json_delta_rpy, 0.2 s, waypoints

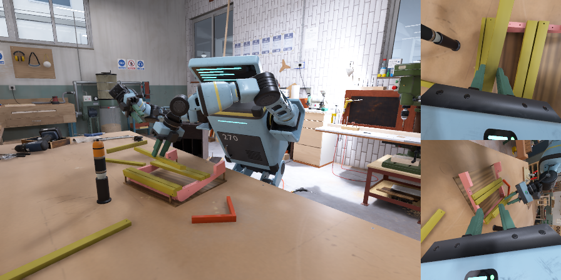R 501 -319 1011, 2 82 -57, 18 55 81, 34. L 626 -57 904, 19 -41 -89, -96 10 -25, 26. Base. Camera 1213 629 1153, -78 -58 -22, -60 80 0

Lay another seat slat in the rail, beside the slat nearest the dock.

{"right": {"rotation": {"roll": 0.0, "pitch": 0.1, "yaw": 0.0}}, "left": {"position": {"x": 2.2, "y": 5.0, "z": -34.9}, "rotation": {"roll": 1.9, "pitch": -0.6, "yaw": 3.0}, "grip": 0.00}}
